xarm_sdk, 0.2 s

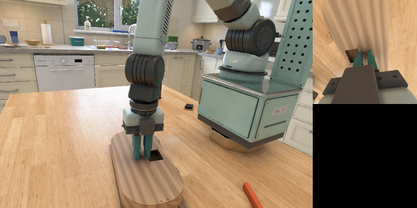R 414 27 68, 1 2 -100, 99 -17 0, 18. Camera 606 414 370, -47 -81 -35, -87 48 7
arm.set_servo_cartesian([413.6, 26.6, 68.1, 179.8, -1.2, 80.1])
arm.set_gripper_position(162)

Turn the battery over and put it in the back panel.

arm.set_servo_cartesian([413.9, 26.3, 74.0, 179.7, -1.1, 80.0])
